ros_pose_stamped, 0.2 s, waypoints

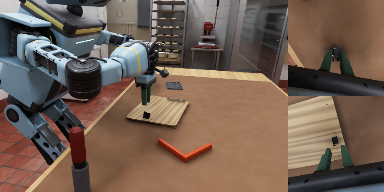R 492 -118 93, 0 -1 -100, -17 -98 1, 26. L 399 308 15, -1 0 -100, 88 -48 0, 21. Base. Camera 663 -942 426, -20 92 -35, 98 22 2
right_pose: {position: {x: 0.4919, y: -0.1181, z: 0.0931}, orientation: {x: 0.996, y: -0.087, z: 0.001, w: 0.003}}
right_gripper: {position: 0.0258}
left_pose: {position: {x: 0.3990, y: 0.3084, z: 0.0149}, orientation: {x: -0.859, y: -0.512, z: 0.004, w: 0.000}}
left_gripper: {position: 0.0211}
base: {forward: 0.0000, left: 0.0000, turn_left: 0.000}

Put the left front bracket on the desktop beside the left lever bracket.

right_pose: {position: {x: 0.4912, y: -0.1202, z: 0.0936}, orientation: {x: 0.997, y: -0.083, z: 0.003, w: 0.000}}
left_pose: {position: {x: 0.3988, y: 0.3086, z: 0.0155}, orientation: {x: -0.859, y: -0.512, z: 0.004, w: 0.000}}
left_gripper: {position: 0.0181}
base: {forward: 0.0000, left: -0.0006, turn_left: 0.000}
